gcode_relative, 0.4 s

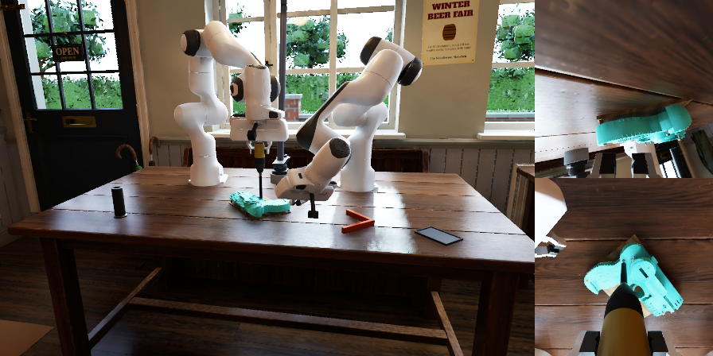R 478 14 245, 0 0 -100, -1 -100 0, 36. L 516 146 73, -41 -52 -75, 60 -77 21, 12. Camera 1712 312 474, -95 -21 -25, -21 98 -2

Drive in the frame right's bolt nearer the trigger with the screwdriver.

T1 G91 G1 X0.0 Y0.0 Z-4.2 A0.0 B0.0 C0.0 S26.4
